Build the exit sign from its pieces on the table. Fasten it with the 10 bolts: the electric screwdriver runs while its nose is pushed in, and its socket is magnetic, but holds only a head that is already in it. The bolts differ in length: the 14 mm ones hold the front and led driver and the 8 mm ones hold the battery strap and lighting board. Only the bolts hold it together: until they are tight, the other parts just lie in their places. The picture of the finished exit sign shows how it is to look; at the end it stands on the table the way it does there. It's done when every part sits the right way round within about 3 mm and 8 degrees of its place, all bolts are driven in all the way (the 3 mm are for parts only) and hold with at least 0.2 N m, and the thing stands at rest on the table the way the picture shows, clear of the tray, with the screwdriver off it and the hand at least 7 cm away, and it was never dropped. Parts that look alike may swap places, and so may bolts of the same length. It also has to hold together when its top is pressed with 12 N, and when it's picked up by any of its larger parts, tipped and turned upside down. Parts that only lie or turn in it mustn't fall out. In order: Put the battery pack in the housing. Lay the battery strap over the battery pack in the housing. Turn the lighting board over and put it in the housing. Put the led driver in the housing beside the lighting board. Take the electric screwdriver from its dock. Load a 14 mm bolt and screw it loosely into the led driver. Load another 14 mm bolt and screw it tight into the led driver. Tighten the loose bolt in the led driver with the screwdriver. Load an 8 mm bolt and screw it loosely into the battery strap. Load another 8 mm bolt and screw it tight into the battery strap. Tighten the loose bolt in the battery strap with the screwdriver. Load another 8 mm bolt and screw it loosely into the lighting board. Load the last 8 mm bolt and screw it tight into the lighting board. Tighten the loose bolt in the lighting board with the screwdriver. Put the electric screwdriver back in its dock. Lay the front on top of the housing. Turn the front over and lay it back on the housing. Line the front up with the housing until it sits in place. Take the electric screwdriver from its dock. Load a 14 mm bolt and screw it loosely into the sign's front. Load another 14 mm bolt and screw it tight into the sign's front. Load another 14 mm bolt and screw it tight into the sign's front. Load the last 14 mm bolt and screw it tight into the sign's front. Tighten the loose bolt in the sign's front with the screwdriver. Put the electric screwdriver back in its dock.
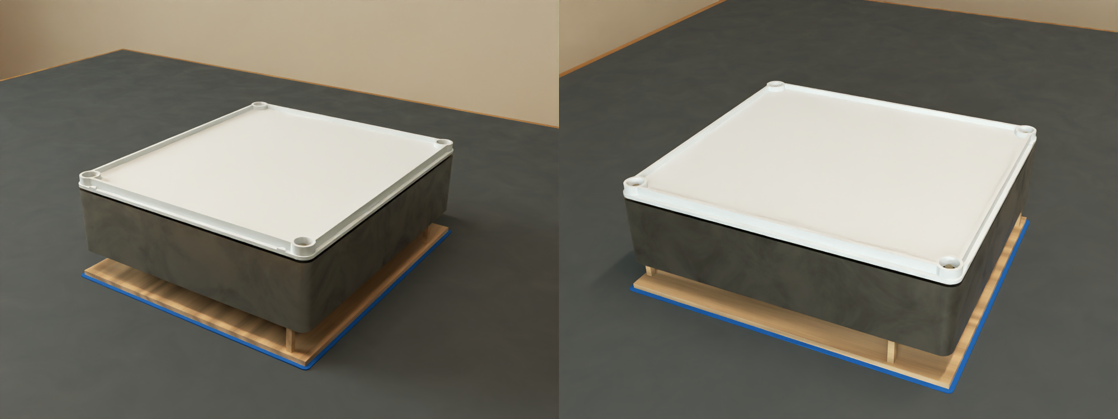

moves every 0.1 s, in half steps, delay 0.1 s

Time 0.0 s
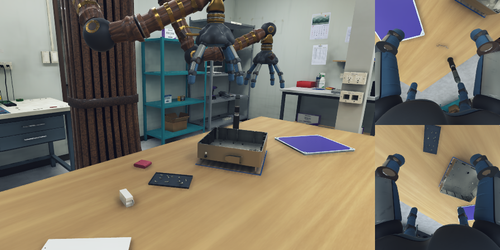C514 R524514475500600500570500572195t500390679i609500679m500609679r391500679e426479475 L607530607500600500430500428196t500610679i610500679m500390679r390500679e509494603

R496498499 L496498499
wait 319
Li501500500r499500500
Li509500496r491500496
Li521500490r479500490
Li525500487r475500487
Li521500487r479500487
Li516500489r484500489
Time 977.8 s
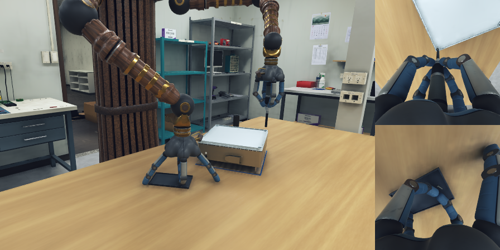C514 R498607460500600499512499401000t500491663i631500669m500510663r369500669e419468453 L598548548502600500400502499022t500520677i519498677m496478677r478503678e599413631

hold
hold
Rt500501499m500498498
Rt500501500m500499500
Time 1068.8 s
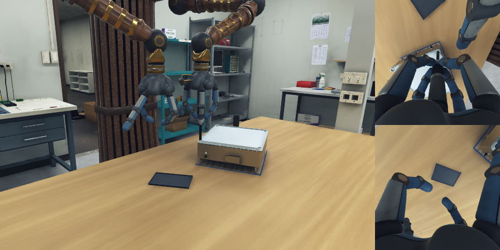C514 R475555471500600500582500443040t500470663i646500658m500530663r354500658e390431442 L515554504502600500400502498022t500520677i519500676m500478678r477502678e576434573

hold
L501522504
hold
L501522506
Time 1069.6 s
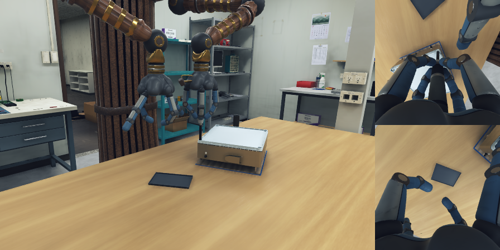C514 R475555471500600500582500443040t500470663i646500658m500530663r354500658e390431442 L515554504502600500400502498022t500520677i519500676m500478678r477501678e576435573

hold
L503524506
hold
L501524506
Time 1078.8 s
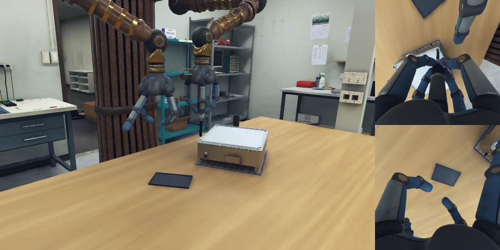C514 R475555470500600500582500443040t500470663i646500658m500530663r354500658e389431442 L516548505501600500400501498023t500520677i519500676m500478678r477502678e578431574

L526474564
L534482581
L541492590m499533477
L542498592
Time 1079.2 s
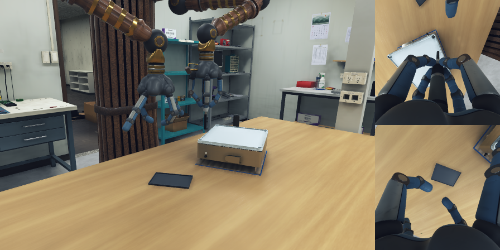C514 R475555470500600500582500443040t500470663i646500658m500530663r354500658e389431442 L522544520501600499400501498023t500520677i519500676m500478678r477502678e585425585

L540498592
L540496592
L544498595
L544496595
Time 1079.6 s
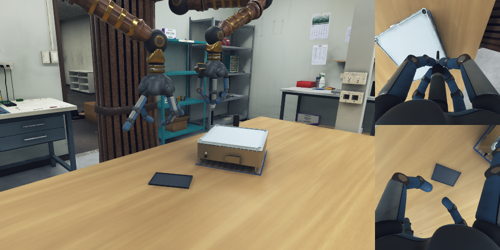C514 R475555470500600500582500443040t500470663i646500658m500530663r354500658e389431442 L532544540501600499400501499023t500520677i519500676m499478678r477503678e593421602

L544496597
L544498597502500502500
L544500595
L542500594
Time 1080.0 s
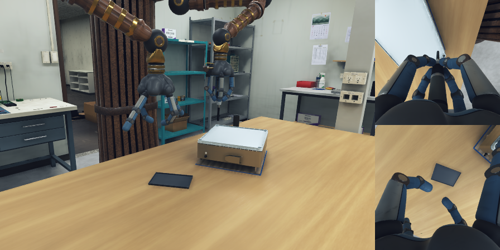C514 R475555471500600500582500443040t500470663i646500658m500530663r354500658e389431442 L542544561500600499400500499023t500520677i519500676m499478678r477503678e598416623

L540498592
L542496592
L542498592
L540500594
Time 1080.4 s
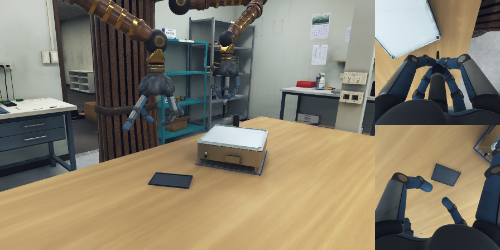C514 R475555471500600500582500443040t500470663i646500658m500530663r354500658e389431443 L551544581500600499400500499023t500520677i519500676m499478678r477503678e599410645

L542500594
L542498594
L542498594
L542500594
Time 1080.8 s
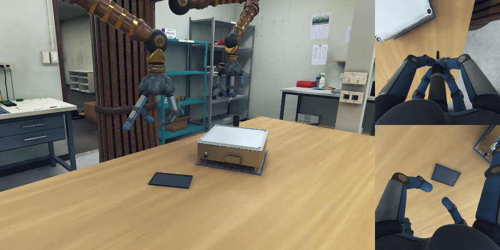C514 R475555471500600500582500443040t500470663i646500658m500530663r354500658e389431442 L560544602500600499400500499022t500520677i519500676m499478678r477503678e595402666

L544500595e463484598
L544496593e449508626
L542494594e436520633
L542496594r535498476e427524626
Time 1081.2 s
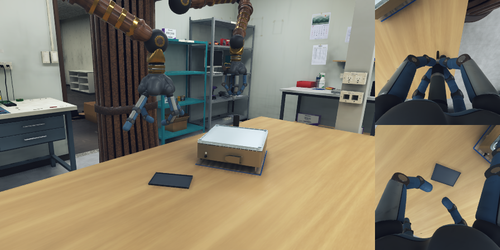C514 R475555471500600500582500443040t500470663i646500658m500530663r354500658e390431443 L570544622500600500400500499022t500520677i519500676m499478678r477503678e586398690

L542500594e433506594
L534508579
L525514558
L514516534
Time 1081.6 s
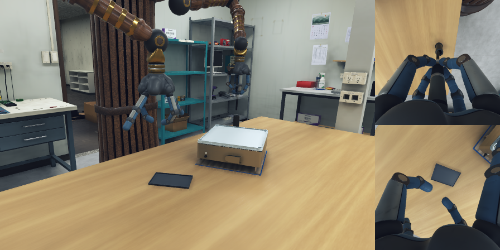C514 R475555471500600500582500443040t500470663i646500658m500530663r354500658e389431442 L579546641500600499400500499022t500520677i519500676m499478678r477503678e571399712

L506514517
L499506506r535497476
hold
hold
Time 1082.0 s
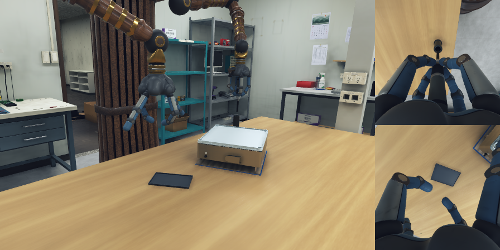C514 R475555471500600500582500443040t500470663i646500658m500530663r354500658e390431442 L581549645500600500400500499022t500520677i519500676m499478678r477503678e570400714

hold
hold
hold
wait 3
L496500501m500533477
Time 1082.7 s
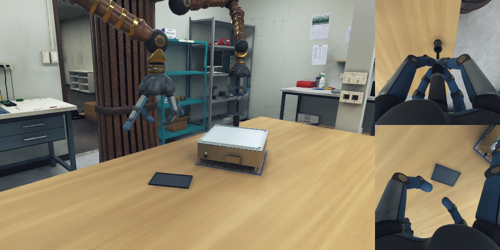C514 R475555471500600500582500443040t500470663i646500658m500530663r354500658e390431442 L581549645500600500400500498022t500520677i519500676m499478678r477503678e570400714

L496508501
L496522501
L494536499
L494548497
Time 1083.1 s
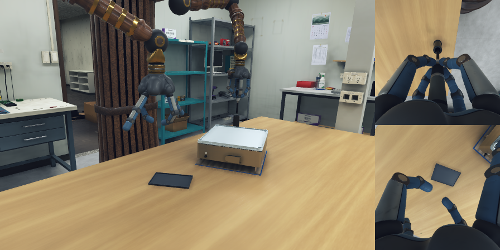C514 R475555471500600500582500443040t500470663i646500658m500530663r354500658e390431442 L580553645500600500400500498022t500520677i519500676m499478678r477503678e570403714

L498558498
L500560498
L498560500
L496552499e500560500
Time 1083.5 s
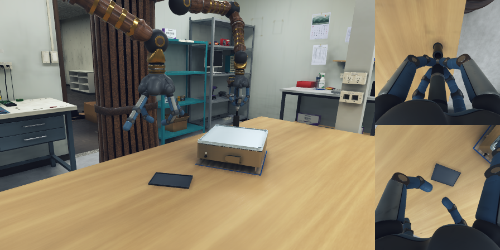C514 R475555471500600500582500443040t500470663i646500658m500530663r354500658e390431442 L580566644500600500400500498022t500520677i519500676m500478678r477503678e573416713

L496538499
L498526502
L498516502e493530505
L496512497
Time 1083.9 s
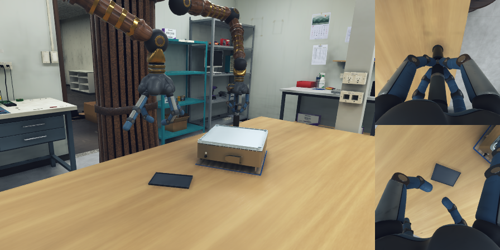C514 R475555471500600500582500443040t500470663i646500658m500530663r354500658e390431442 L580575644500600500400500498022t500520677i519500676m500478678r477503678e573426713

L496510499e486532512
L496510499500500498500
L498508500
L500504500
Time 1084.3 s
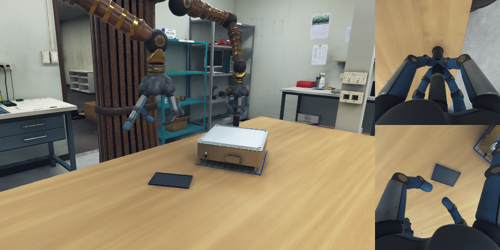C514 R475555471500600500582500443040t500470663i646500658m500530663r354500658e389432442 L580578644501600500400501498022t500520677i518500676m499478678r477503678e570432716

hold
hold
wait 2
L500502500
L500496500
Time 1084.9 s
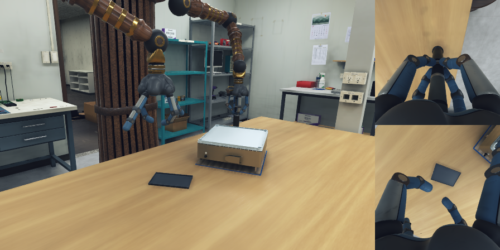C514 R475555471500600500582500443040t500470663i646500658m500530663r354500658e390432442 L580578644501600500400501498022t500520677i518500676m499478678r477503678e570432716

L502492500
L502490500
L502492502i470498478
hold
L498494502
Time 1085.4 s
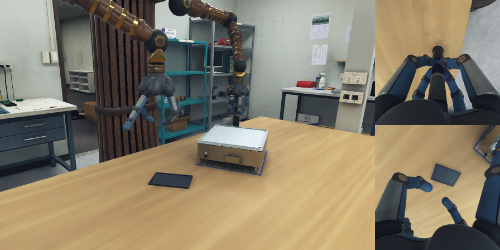C514 R475555471500600500582500443040t500470663i646500658m500530663r354500658e389432442 L580577644500600500400500498022t500520677i519500676m500478678r477503678e570431716

hold
L496496503
hold
L494496499
